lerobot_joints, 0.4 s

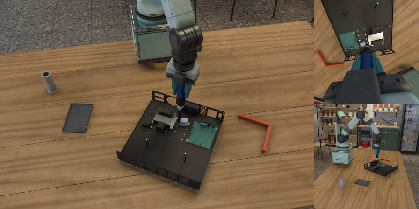R joints 11 33 19 114 -18 37 52, 434 0 206, -1 0 -100, -53 -85 1, 32. Camera 1050 -164 892, -64 8 -76, 15 99 -2
{"j1.pos": 11.3, "j2.pos": 32.5, "j3.pos": 19.4, "j4.pos": 114.1, "j5.pos": -17.6, "j6.pos": 36.6, "j7.pos": 51.8, "grip.pos": 34}

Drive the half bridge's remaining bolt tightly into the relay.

{"j1.pos": 11.3, "j2.pos": 32.1, "j3.pos": 19.5, "j4.pos": 114.6, "j5.pos": -17.4, "j6.pos": 36.4, "j7.pos": 51.9, "grip.pos": 1}
